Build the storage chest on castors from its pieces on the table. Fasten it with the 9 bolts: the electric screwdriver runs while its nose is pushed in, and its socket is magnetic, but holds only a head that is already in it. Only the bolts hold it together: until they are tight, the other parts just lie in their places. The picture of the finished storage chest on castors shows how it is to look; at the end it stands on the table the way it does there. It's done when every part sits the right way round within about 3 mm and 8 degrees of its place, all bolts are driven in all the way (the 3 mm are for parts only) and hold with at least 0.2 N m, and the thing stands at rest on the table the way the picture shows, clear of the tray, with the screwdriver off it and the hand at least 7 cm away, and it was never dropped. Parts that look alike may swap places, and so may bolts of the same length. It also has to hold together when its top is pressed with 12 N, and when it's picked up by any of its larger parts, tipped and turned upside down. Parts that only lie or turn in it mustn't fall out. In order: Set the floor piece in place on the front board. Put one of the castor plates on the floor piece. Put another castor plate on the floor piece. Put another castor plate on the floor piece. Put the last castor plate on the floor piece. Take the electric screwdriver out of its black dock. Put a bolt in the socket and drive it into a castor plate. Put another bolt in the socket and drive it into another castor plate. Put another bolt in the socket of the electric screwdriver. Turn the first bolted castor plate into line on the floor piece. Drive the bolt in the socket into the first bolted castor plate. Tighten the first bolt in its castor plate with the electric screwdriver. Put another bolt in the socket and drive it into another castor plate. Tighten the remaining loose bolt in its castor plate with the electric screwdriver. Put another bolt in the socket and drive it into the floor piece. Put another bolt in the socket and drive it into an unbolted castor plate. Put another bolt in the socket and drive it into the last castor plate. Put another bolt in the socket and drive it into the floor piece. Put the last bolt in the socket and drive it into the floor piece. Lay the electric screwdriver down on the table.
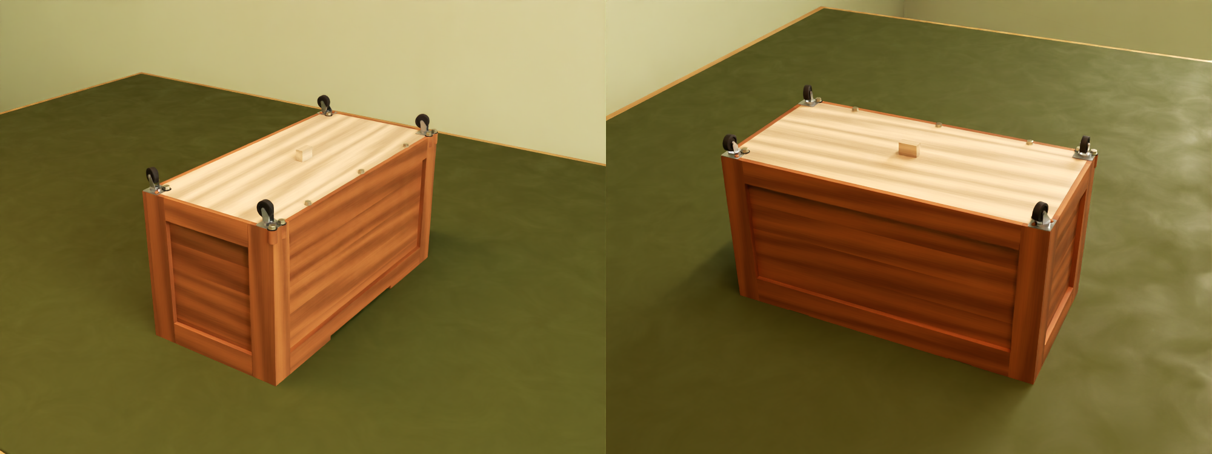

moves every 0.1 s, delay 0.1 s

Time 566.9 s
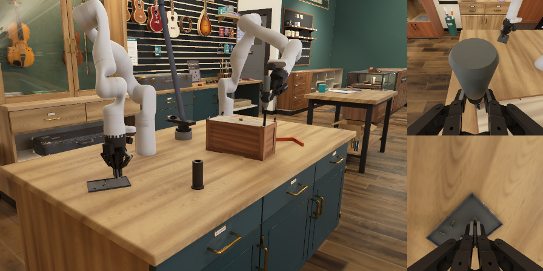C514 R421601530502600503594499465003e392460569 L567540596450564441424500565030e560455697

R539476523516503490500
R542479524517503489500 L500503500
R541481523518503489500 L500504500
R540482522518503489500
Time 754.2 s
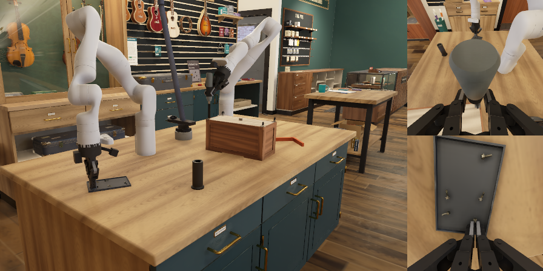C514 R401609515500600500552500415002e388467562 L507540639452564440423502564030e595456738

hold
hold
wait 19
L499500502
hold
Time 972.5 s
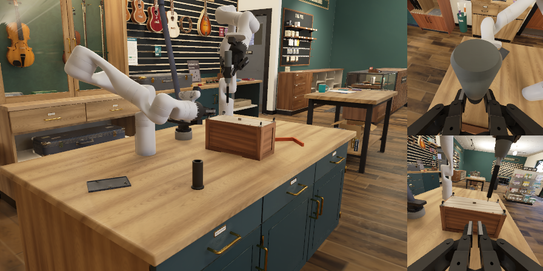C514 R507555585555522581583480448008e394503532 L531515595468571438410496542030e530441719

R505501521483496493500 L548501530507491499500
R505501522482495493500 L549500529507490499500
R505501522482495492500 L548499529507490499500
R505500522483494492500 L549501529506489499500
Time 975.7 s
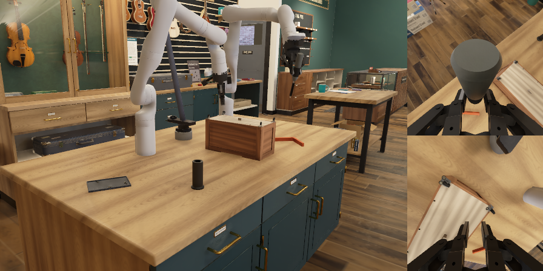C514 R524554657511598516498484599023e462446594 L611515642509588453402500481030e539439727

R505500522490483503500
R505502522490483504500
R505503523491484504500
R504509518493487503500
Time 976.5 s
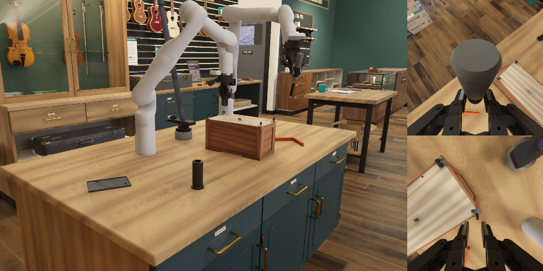C514 R527560670500600500466500594023e488456607 L611515642509588453402500481030e539439727

hold
hold
R500499500
hold
hold
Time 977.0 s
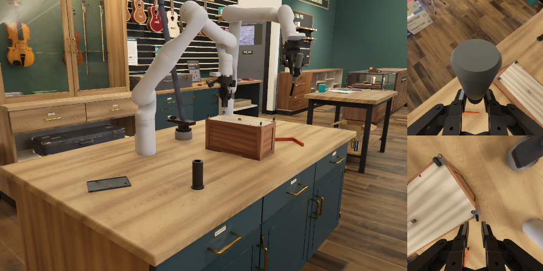C514 R527560670501600500466500594023e488456607 L611515642509588453402500481030e539439727

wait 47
R500502500500499500500
R500505500500497500503
R500509501500494500503
R501511503500491500503
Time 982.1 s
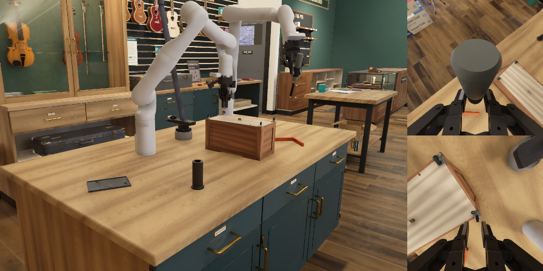C514 R527562670501600500462501592027e489456607 L611515642509588453402500481030e539439727

R500512503500491500494
R500511501500494500500
R499510501
R500508500
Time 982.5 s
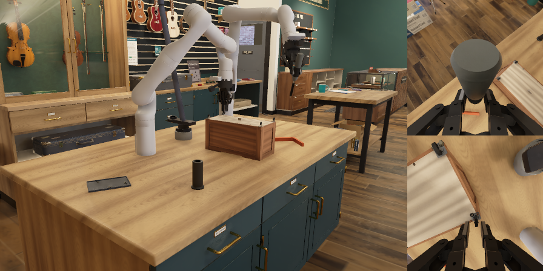C514 R527567671500600500453500588021e492459606 L611515642509588453402500481030e539439727

R500505500
hold
hold
R500500500500500500479
hold
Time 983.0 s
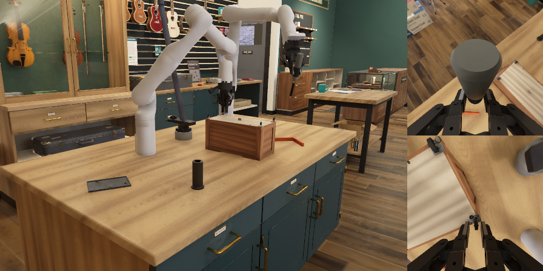C514 R527568671500600500453500589021e493459607 L611515642509588453402500481030e539439727

hold
hold
hold
hold
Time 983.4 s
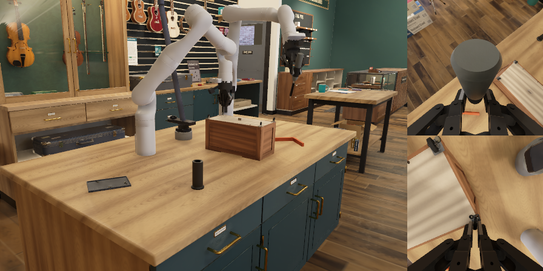C514 R527568671500600500453500588008e493459607 L611515642509588453402500481030e539439727

hold
hold
hold
hold
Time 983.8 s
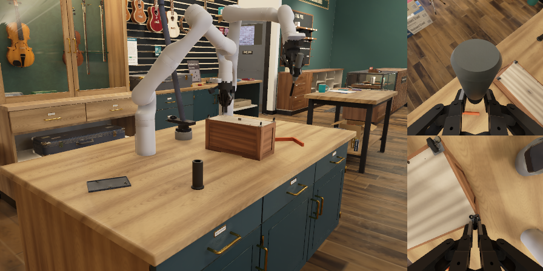C514 R527568671500600500453500589008e493459607 L611515642509588453402500481030e539439727

hold
hold
hold
hold
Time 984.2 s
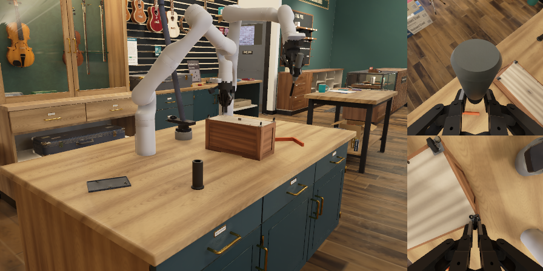C514 R527568671500600500453500589008e493459607 L611515642509588453402500481030e539439727

hold
hold
hold
hold
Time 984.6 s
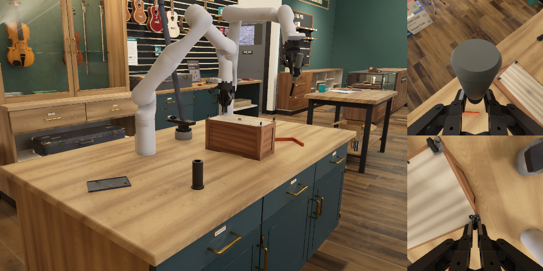C514 R527568671500600500453500589008e493459607 L611515642509588453402500481030e539439727

hold
hold
hold
hold
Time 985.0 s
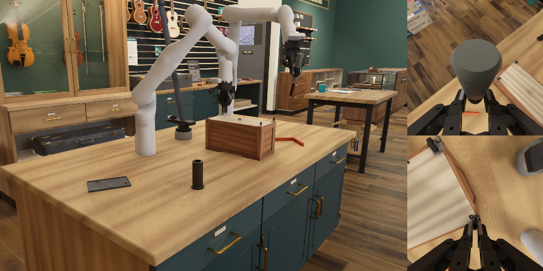C514 R527568671500600500453500589008e493459607 L611515642509588453402500481030e539439727

hold
hold
hold
hold
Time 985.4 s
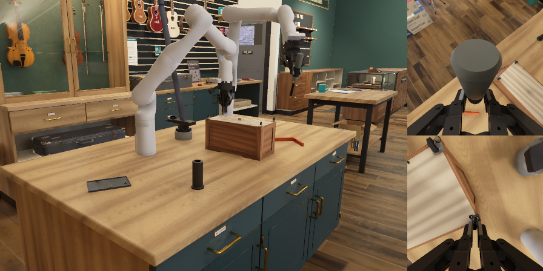C514 R527568671500600500453500589008e493459607 L611515642509588453402500481030e539439727

hold
hold
hold
hold
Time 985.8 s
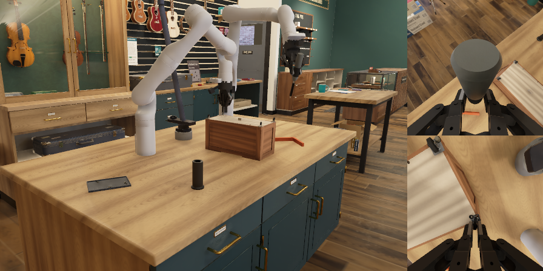C514 R527568671500600500453500589008e493459607 L611515642509588453402500481030e539439727

hold
hold
R500496500
R499490500
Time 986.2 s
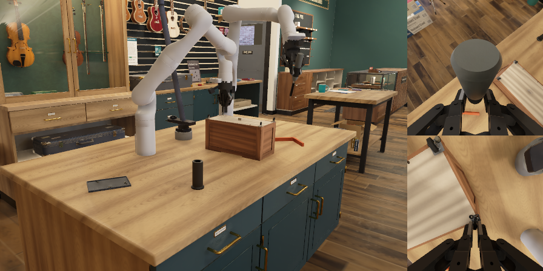C514 R527568670500600500454500589008e493459607 L611515642509588453402500481030e539439727

R498480500500498500500
R497472499500497500500
R494473495500493500500
R490481490499487500500
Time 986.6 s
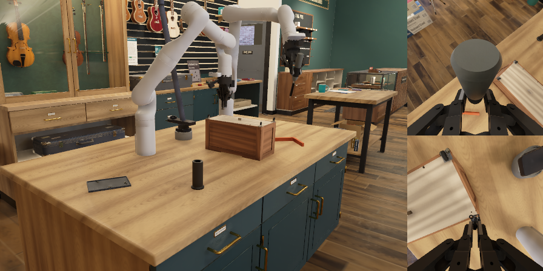C514 R525558670501600500449501586008e487456605 L611515642509588453402500481030e539439727

R489491487499484501500
R490496487499484501500
R493504491499487501500
R497510497500491500500
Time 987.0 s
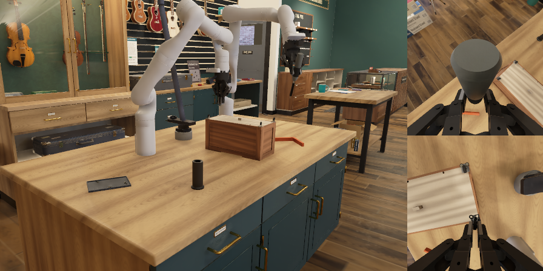C514 R522556665501600499431501573008e485455600 L611515642509588453402500481030e539439727

R500512501
R502509503500499500500
R502505503
hold
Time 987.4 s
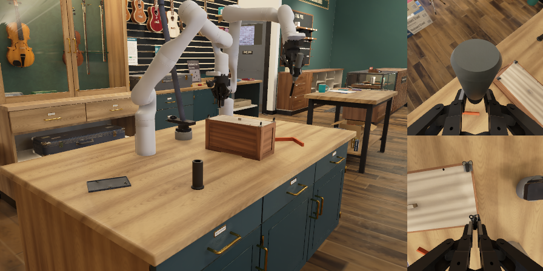C514 R522560666500600499429501570008e487457600 L611515642509588453402500481030e539439727

hold
R500500500
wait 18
R502502502
R504505505
R507509508500501500500
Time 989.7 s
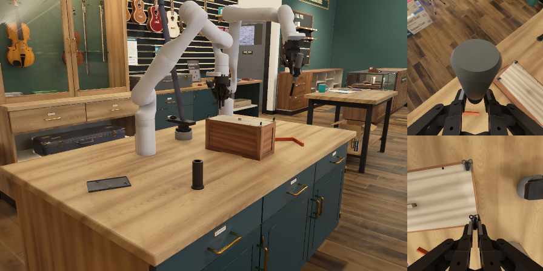C514 R523560666501600499429501570008e489458601 L611515642509588453402500481030e539439727

R509512512500502500500
R508513511500502500500
R505512507
R503509503501501499500
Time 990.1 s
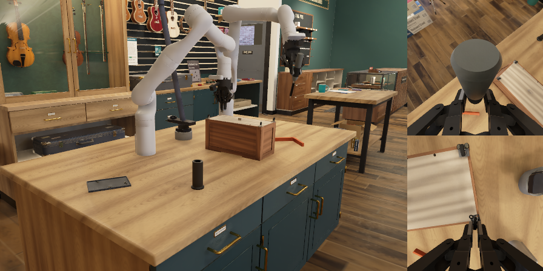C514 R526565670500600499430501572008e494461605 L611515642509588453402500481030e539439727

R501507501
R500504500
R500504500
R500503500
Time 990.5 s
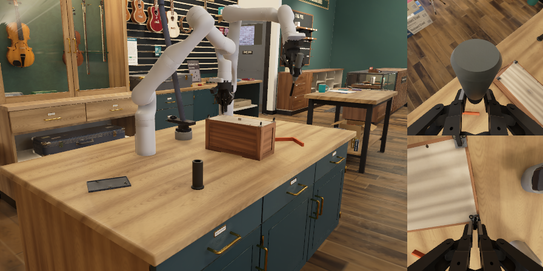C514 R526568671501600499431501572008e495461605 L611515642509588453402500481030e539439727

R500503499
R500503498
R501503498
hold
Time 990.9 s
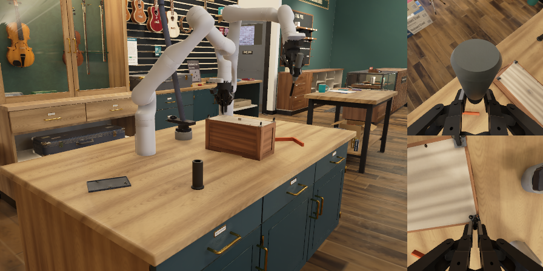C514 R526568671501600500431501572008e495461604 L611515642509588453402500481030e539439727

R502503499
R502503500
hold
R500502501
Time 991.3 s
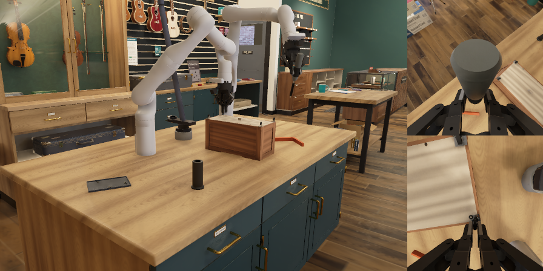C514 R527568671501600499431501572008e495462605 L611515642509588453402500481030e539439727

R499502501
R498502502
R497502501
hold
